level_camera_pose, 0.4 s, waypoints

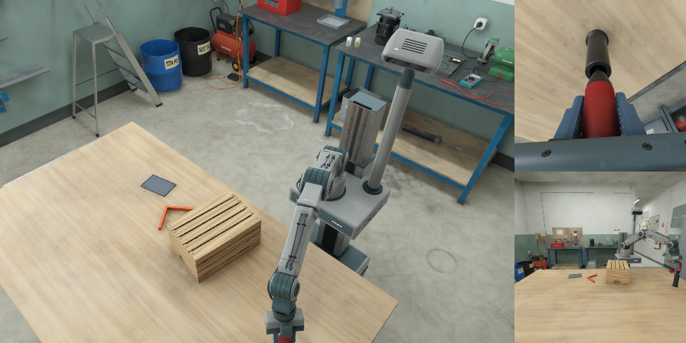R 103 1176 489, 4 94 -33, 99 0 11, 37. Base. Camera 1351, 1 68 73, 100 -2 0
R526794372504594467599500511037 B500500500

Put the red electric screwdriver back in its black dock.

R526798373504594466599500511027
